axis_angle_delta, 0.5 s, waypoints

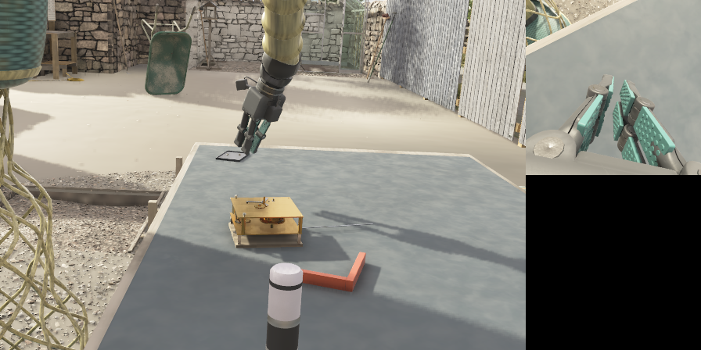R 637 80 136, -25 36 -90, 84 54 -1, 12. Camera 393 -1292 428, 20 95 -26, 98 -19 5

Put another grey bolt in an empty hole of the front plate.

position: -3.5 14.1 0.0; rotation: -0.01 0.00 1.00 13.0
